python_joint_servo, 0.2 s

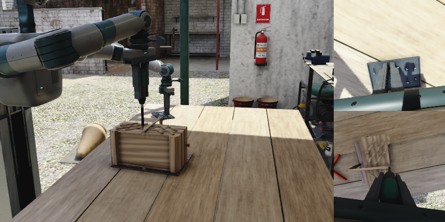R joints 100 32 -82 101 -79 101 -89, 588 -136 1061, 0 0 -100, -34 -94 0, 32. L joints 62 79 -80 88 -95 73 -136, 494 638 775, -1 0 -100, 57 -82 -1, 7. Torso joints 669. Base. Camera 962 -1292 1329, -23 94 -26, 97 23 -2
right.servo_j([1.742, 0.560, -1.438, 1.767, -1.384, 1.755, -1.555])
right.gripper.move(0.032)
left.servo_j([1.089, 1.385, -1.392, 1.540, -1.652, 1.273, -2.371])
left.gripper.move(0.007)
torso.move(0.669)
base.move(0.000, 0.000, 0.000)

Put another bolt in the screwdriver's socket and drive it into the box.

right.servo_j([1.743, 0.559, -1.437, 1.766, -1.382, 1.757, -1.556])
right.gripper.move(0.023)
left.servo_j([1.088, 1.385, -1.393, 1.539, -1.652, 1.272, -2.372])
left.gripper.move(0.009)
